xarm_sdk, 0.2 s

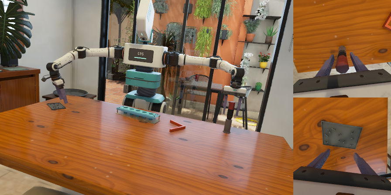R 453 -466 43, -26 16 -95, -53 -85 0, 100. L 288 706 133, 0 0 -100, 2 -100 0, 66. Base. Camera 1725 634 500, -92 -32 -23, -35 93 10
right.set_servo_cartesian([453.3, -465.7, 42.7, 179.9, 17.8, -31.8])
right.set_gripper_position(663)
left.set_servo_cartesian([288.1, 705.8, 133.0, -179.8, 0.1, 1.1])
left.set_gripper_position(440)
base.move(0.0, 0.0, 0.0)

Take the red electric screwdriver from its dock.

right.set_servo_cartesian([453.2, -465.9, 43.0, 179.9, 17.8, -31.8])
left.set_servo_cartesian([289.1, 705.9, 129.0, -179.7, 0.0, 0.9])
